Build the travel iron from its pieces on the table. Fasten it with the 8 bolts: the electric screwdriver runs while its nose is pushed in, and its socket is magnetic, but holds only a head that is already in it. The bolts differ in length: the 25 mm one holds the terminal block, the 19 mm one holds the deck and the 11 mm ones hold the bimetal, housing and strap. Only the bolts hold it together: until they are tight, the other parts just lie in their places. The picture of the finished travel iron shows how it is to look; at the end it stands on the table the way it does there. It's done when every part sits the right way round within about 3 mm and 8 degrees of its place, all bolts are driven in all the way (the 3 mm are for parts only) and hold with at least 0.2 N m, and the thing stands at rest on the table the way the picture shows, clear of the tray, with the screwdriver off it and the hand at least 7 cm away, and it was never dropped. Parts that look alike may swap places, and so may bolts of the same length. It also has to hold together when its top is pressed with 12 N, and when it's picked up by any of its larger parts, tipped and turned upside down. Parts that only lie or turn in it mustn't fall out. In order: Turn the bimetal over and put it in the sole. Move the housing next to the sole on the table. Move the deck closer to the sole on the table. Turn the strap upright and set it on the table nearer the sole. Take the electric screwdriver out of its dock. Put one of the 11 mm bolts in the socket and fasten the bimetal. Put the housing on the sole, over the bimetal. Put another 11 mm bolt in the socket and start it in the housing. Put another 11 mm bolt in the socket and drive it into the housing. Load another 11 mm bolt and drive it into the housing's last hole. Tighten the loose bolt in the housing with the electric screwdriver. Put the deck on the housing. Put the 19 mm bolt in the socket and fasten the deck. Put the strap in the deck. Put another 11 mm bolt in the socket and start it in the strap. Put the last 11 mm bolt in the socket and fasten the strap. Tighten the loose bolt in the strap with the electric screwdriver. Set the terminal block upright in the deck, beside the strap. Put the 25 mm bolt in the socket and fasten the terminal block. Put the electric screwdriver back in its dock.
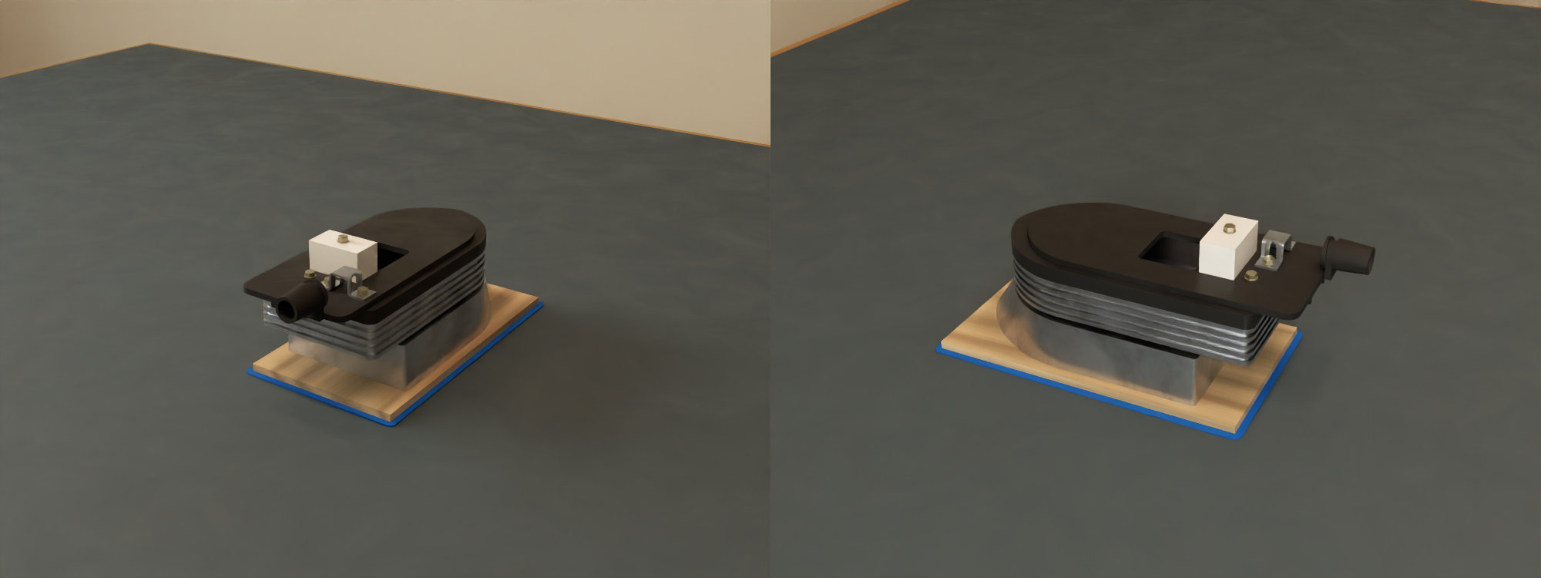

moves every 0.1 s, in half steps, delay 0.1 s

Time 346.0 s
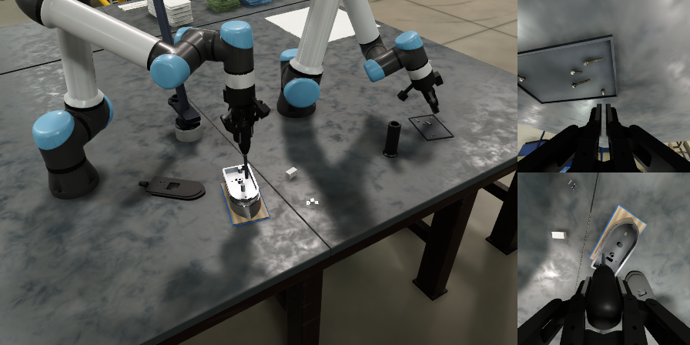C538 R482667507498600500429498429035 L647705596547588500500500600006

hold
hold
hold
hold
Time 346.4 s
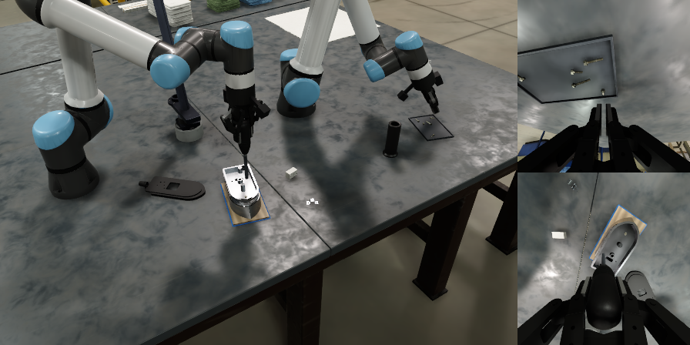C538 R482667507498600500429498429035 L647705596547588500500500600006

hold
hold
hold
hold
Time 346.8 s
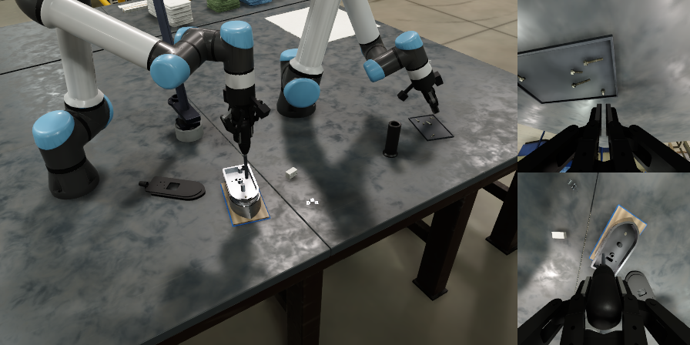C538 R482667507498600500429498429035 L647705596547588500500500600006

hold
hold
hold
hold
